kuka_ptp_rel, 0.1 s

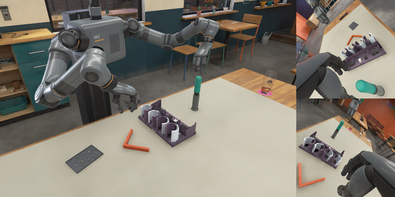R joints 27 45 2 109 82 -100 -34, 540 -260 294, 0 1 -100, 34 94 1, 23, tips 17 27 123, 25 66 125, 6 66 125, -13 40 67. L joints 31 56 -4 101 91 -100 -56, 552 312 294, 11 10 -99, -7 99 9, 66, tips 17 -5 124, 27 -88 124, 6 -88 124, -13 -40 66. Torso joints 683. Base. Camera 1042 -695 731, -57 64 -51, 75 66 -1

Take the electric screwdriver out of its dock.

R: PTP_REL {A1 -0.06, A2 0.01, A3 0.05, A4 0.10, A5 0.02, A6 -0.01, A7 0.03}
R: GRIP(23.2)
L: PTP_REL {A1 -0.70, A2 -0.70, A3 -1.38, A4 -0.83, A5 -0.73, A6 0.26, A7 -3.53}
